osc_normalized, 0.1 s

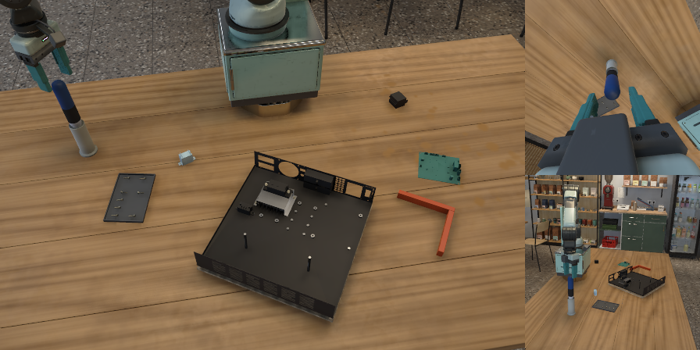R 140 -521 248, 0 1 -100, -83 56 0, 58. Camera 1050 -164 892, -64 8 -76, 15 99 -2

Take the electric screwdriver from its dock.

[0.000, 0.001, -0.108, 0.000, 0.000, 0.000, -0.23]
